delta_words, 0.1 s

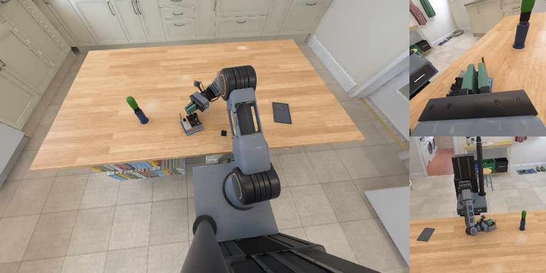R -85 564 456, -74 10 -66, -66 4 75, 7. Base. Camera 654, 0 88 47, 100 0 0

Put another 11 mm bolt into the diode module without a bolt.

R right 1 down 6 away 1 close 7 B500500500
